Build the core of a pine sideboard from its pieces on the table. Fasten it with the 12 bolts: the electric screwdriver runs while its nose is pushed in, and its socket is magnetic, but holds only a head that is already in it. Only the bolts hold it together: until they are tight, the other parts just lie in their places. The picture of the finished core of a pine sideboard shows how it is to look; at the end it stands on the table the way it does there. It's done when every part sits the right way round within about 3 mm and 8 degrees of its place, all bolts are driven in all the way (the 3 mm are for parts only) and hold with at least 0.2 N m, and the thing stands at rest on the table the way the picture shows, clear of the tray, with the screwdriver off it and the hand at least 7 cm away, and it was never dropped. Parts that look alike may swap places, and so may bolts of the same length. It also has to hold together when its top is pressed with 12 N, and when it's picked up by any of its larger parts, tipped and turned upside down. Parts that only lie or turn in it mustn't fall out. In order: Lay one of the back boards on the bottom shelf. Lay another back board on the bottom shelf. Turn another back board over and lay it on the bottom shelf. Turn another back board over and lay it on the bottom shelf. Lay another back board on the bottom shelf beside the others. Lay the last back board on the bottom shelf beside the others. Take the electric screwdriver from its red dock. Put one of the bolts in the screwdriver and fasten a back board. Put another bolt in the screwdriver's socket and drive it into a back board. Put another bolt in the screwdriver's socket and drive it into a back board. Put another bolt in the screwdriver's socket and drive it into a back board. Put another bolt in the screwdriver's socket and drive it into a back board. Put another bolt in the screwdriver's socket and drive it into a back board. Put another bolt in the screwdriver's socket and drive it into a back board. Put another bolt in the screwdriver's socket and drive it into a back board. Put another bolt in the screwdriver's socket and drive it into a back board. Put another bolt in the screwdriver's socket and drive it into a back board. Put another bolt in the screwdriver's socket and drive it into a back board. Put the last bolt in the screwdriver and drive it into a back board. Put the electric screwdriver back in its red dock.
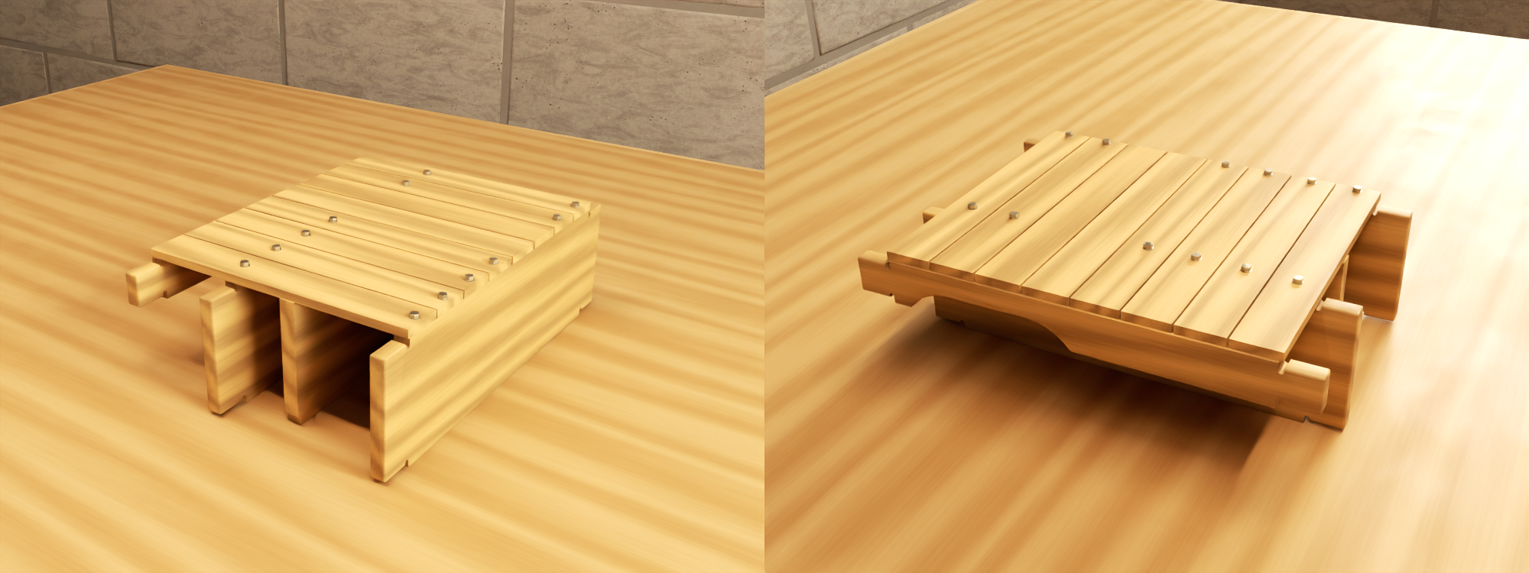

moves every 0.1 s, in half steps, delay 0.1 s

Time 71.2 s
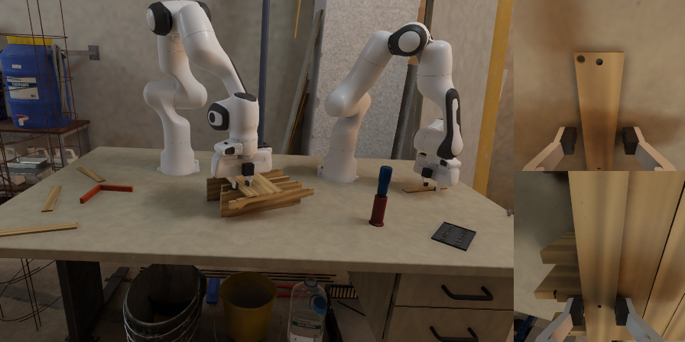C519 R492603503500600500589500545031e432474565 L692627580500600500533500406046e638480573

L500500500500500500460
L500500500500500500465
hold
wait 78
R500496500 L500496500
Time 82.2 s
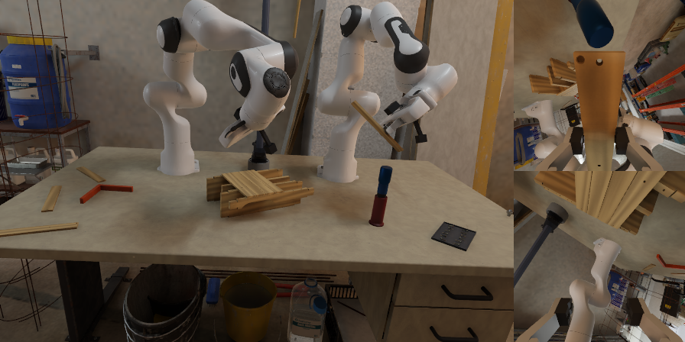C519 R492557502481558579422540452055e442488550 L597552505426562473501462408030e610466622

R506470494525566499500 L400466453492512521500
R506470494524566497500 L399468456492510521500
R508468493523566493500 L399472458492510521500
R508468491522566491500 L398474460494510521500
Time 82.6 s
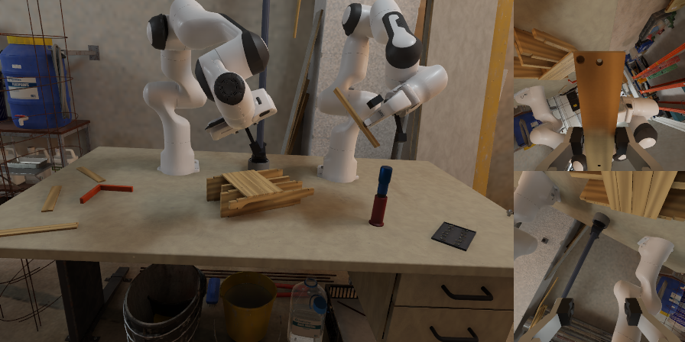C519 R494550501521543587411545500052e434485551 L575546496416549478499457410030e610464612

R505468488522566489500 L396476461494510523500
R505468490519566486500 L395476463494510523500
R505468488516566485500 L394480468494510523500
R505468488514566483500 L391482473494510521500
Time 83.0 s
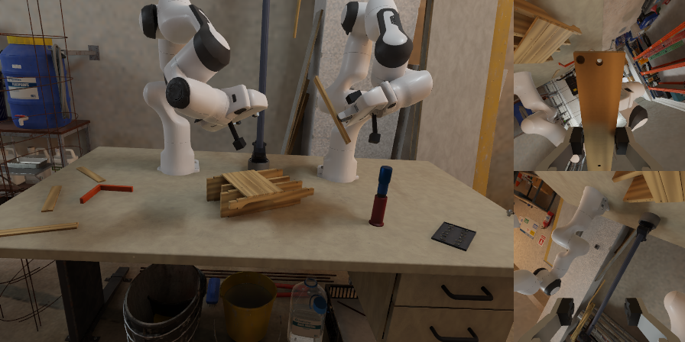C519 R495544499563528573425548546052e427476560 L553540488408535484498454411030e605463600

R504470486513566481500 L390486477496510522500
R504468484511568480500 L389490479496510522500
R504468484508568479500 L390496483496510522500
R502470485506564479500 L388502490498510521500
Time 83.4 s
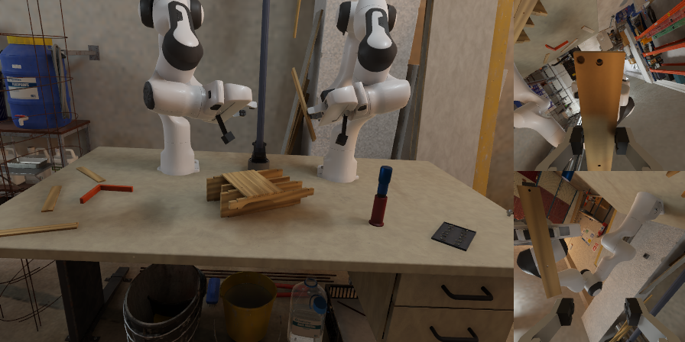C519 R496537496593511536463550578052e423468576 L530538484402520491498451413030e597464589

R502482485505556482500 L391512493498508521500
R500490487502546487500 L399528499498508521500
R498500492500534492500 L418544506500508519500
R497504497498520494500 L444550507499506517500
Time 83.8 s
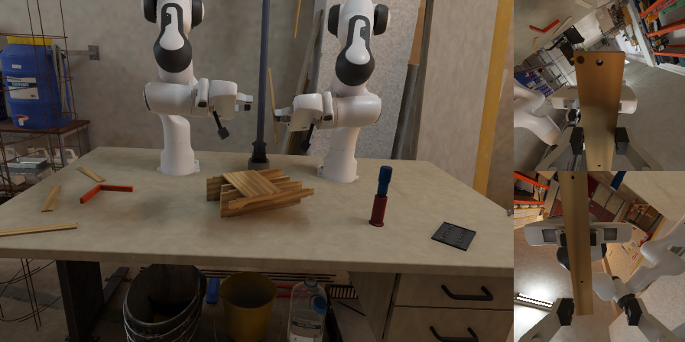C519 R497534494600500504496550586052e422464588 L509543485400506499498450413030e587468578

R499506498499508498500 L470544503500504513500
L489530499
L499514498501500502500
hold
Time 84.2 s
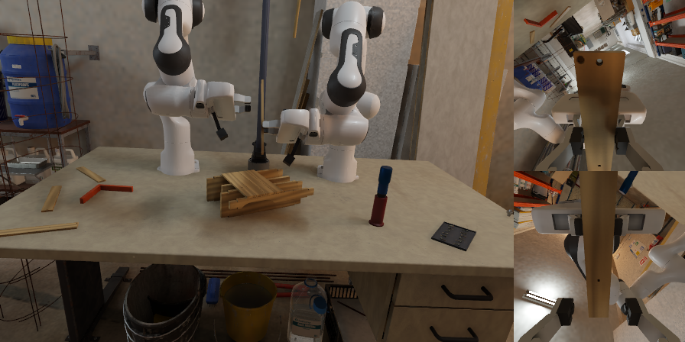C519 R496534494600500500500550586052e422464588 L506549485400500501499450413030e582471572

hold
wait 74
R504502499499500498494
R513506496
R524508495501498498500
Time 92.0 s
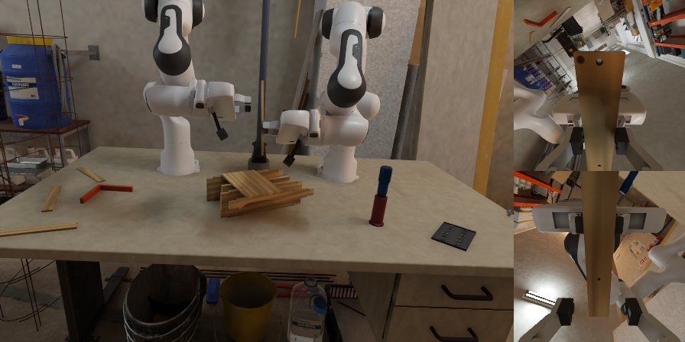C519 R497535494600499500500551586046e422465587 L506549485400500500500450413030e582471572

R530506495501496496500
R528504496
R520502498
R515498500
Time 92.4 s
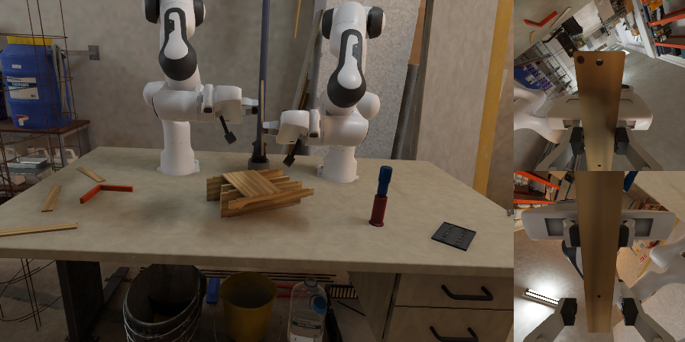C519 R503536493600497502500550586046e424466583 L506549485400500500500450413030e582471572

R511498501502500499500 L500500500
hold
hold
R500502500500500500460
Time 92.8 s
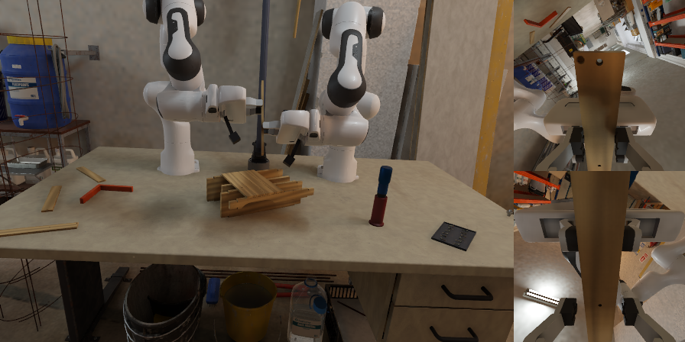C519 R505536493600496502500550587046e424466583 L506549485400500500500450413030e582471572

R500500500500500500460
R500500500500500500460
R500500500500500500463
R500500500
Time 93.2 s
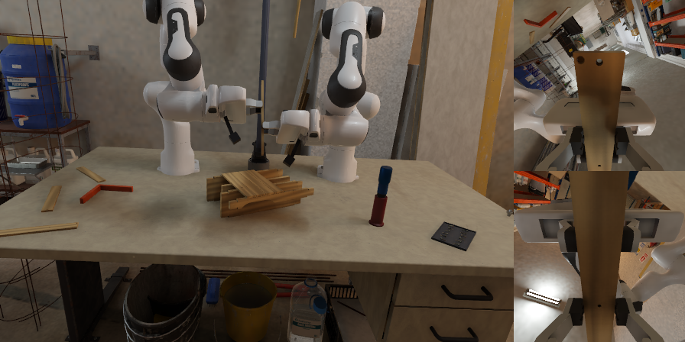C519 R505536493600496502500550587031e424466583 L506549485400500500500450413030e582471572

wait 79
L500500500500500500516
hold
hold
hold
hold
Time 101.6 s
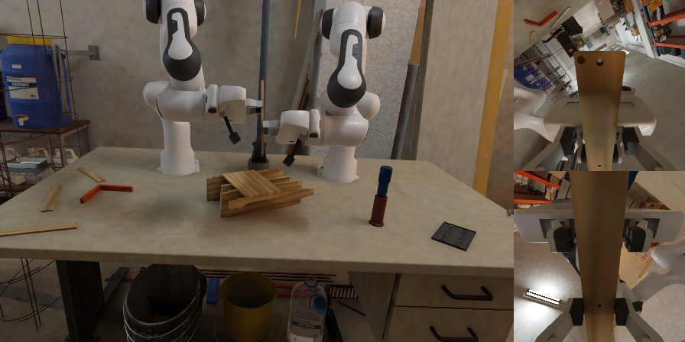C519 R505536493600496502500550587031e424466583 L506549485400500500500450413046e582471572

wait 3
L506500500
L515500500
R494500500 L535500500
R485500500 L560500498
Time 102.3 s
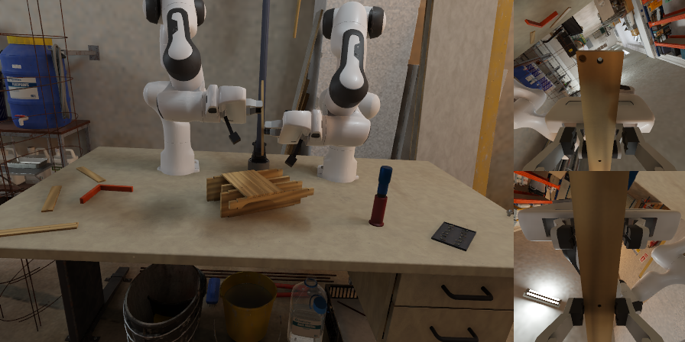C519 R504536493600496502500550587031e424466583 L509550485400500500500450413046e584470573

R475502501499492502500 L573500501500496494500
R469504501498478507500 L573504507501490483500
R467508502498462513500 L568504511500484473500
R473516506497448518500 L564506512503482468500
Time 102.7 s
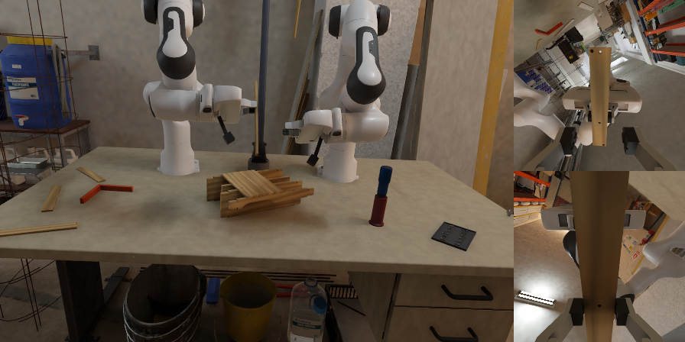C519 R498537493599502517484550585031e423467579 L525550486401511493501451413046e591467580

R478524511493438519500 L561506515505482467500
R480530510491436519500 L563508514505480467500
R482530510489436518500 L565506516504480465500
R486530509487436519500 L563506516507480467500
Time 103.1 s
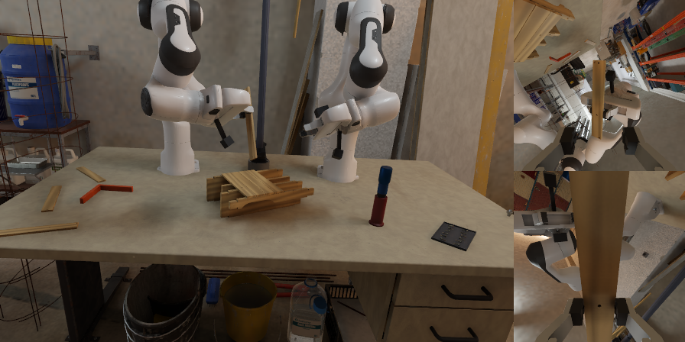C519 R494542495580518558442550565031e424473564 L538552490408534480502453411046e599463594

R488532508486434517500e530548432 L562506517508480466500
R487532506483434513500 L562508517510480465500
R488532508483434512500 L563506516511480467500
R487530506480434510500 L564506518511480467500
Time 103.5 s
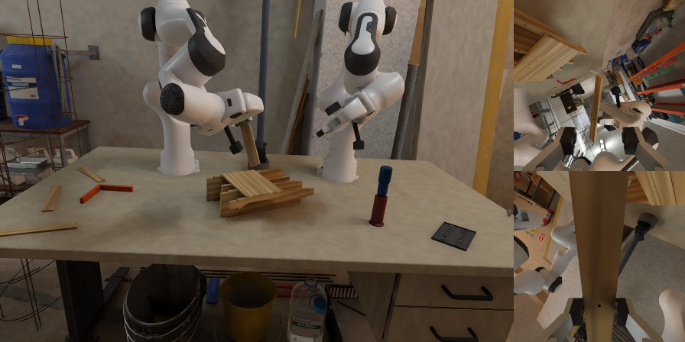C519 R491549497543534584415548524031e431483552 L552553493423556471505459409046e605463606

R490532507480434508500 L564506518513480469500
R491532505478436505500 L563508516513480469500
R490532503480436502500 L563510516515480468500
R488530502477434501500 L563508516516480470500
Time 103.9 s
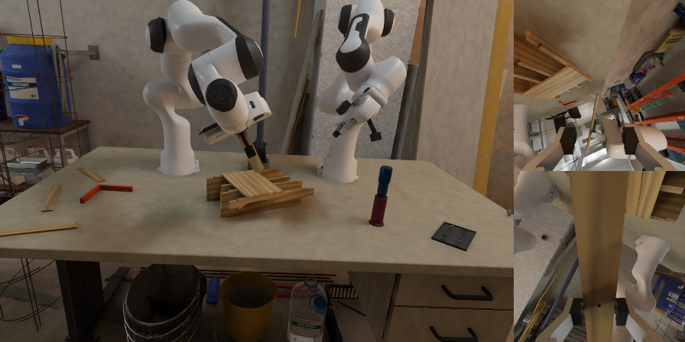C519 R489555498500548588414545476031e438490547 L566555497442575468510468406046e606464616

R488532502477434499500 L566508517517480472500
R490530501478434496500 L566506517518480471500
R490530501479434494500 L567508519520480471500
R491528499478434490500 L565506520521480473500
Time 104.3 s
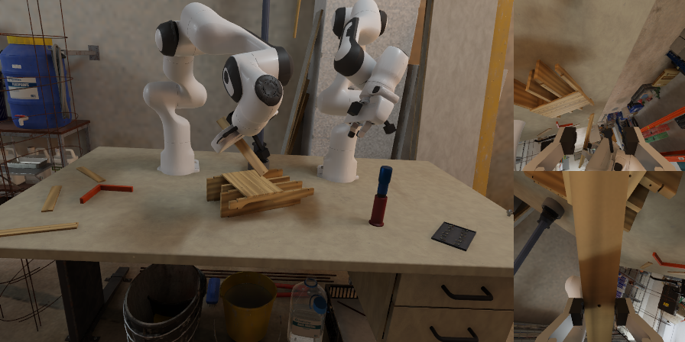C519 R486562498464561570438540433031e444489550 L580557501463589472519478404046e600465623

R494528500479434486500 L565508520522480475500
R494530500481436485500 L565508520522480475500
R494530500482436482500 L565510520522480475500
R493530498486436481500 L564510518524480476500
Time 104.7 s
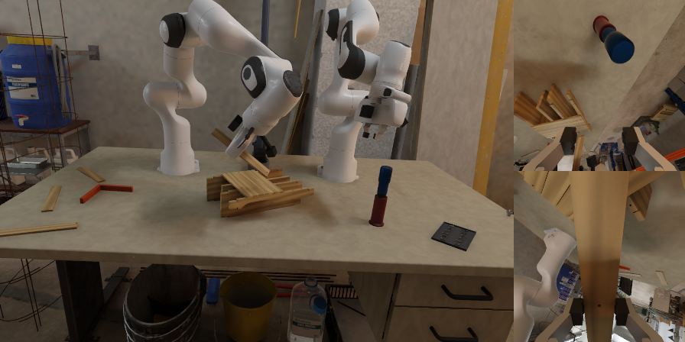C519 R484569498445574539480535408031e444481559 L594558505484597483530489405046e594465625

R493528498487436479500 L560514517525482478500
R494530500491436478500 L551518516522484483500
R496528499493436477500 L536518510517488487500
R496530499497436476500 L519516507512492490500
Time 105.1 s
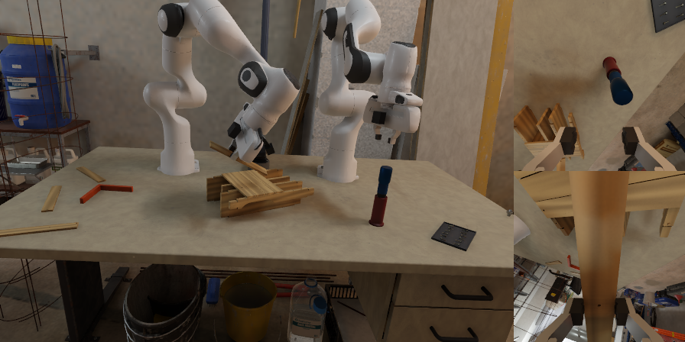C519 R483575497446584508530528409031e439474569 L605562509497600498541499409046e591464619

R496530499499436475500 L507510502506496494500
R498530501501436477500
R498528501506436477500 L500502500
R498528501508438477500
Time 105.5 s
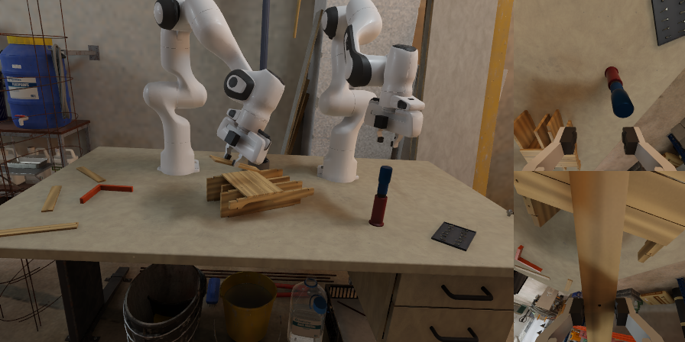C519 R482582497462591487573521435031e434469577 L606563509500600500543501409046e591464618

R498530501510438478500
R499530502513436479500
R499530502516438483500
R498530501516438485500
